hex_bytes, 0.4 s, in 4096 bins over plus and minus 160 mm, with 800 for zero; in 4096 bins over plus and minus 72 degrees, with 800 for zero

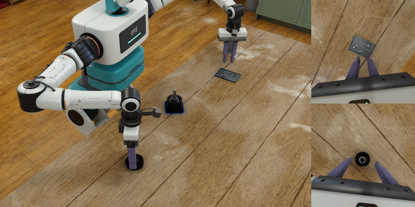R -83 924 815, 0 100 0, -3 0 -100, 96. L 360 908 1426, 1 100 1, -100 1 -2, 26. Base. Camera 982, 0 64 77, 100 0 0

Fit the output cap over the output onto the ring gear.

7FC7DE8797F3800A07536800800800800800800CC1800800800
